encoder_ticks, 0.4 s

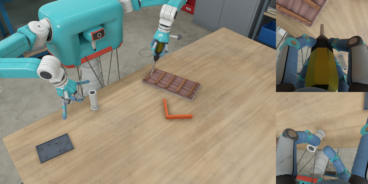R joints 66 82 -51 108 -71 80 20, 445 -311 192, 6 33 -94, -92 -35 -18, 12, tips 0 -13 111, 93 0 111, 0 13 111, -96 0 109. L joints 92 64 -71 108 -69 80 70, 436 175 216, -4 -25 -97, 99 11 -7, 26, tips 0 21 120, 21 0 121, 0 -18 120, -19 0 121. Torso joints 366. Base. Camera 1157 -585 903, -55 48 -68, 66 75 0
2804,2980,1464,3282,1235,2959,2274,12,0,-13,111,93,0,111,0,13,111,-96,0,109,3090,2780,1241,3273,1265,2964,2844,26,0,21,120,21,0,121,0,-18,120,-19,0,121,366,0,0,2048

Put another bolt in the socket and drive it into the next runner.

2783,3001,1398,3193,1187,2968,2553,12,0,-13,111,96,0,108,0,13,111,-96,0,109,3144,2728,1201,3264,1214,3037,2881,12,1,-4,105,-18,4,90,7,14,96,14,4,95,372,0,0,2048
